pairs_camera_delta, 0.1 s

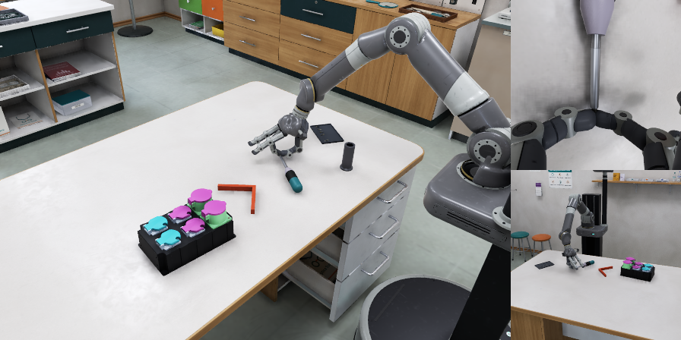R 92 -58 1651, -39 81 45, -89 -21 -39, 0, tips 0 -11 157, 30 112 167, 0 6 160, -30 114 166. Base. Camera 915, 1 -82 -57

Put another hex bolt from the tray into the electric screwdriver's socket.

position x=+1 y=+1 z=-2 thumb thumb_x=+0 thumb_y=+1 thumb_z=-1 index index_x=+0 index_y=+0 index_z=+1 middle middle_x=+0 middle_y=-2 middle_z=-1 ring ring_x=+0 ring_y=+4 ring_z=-3
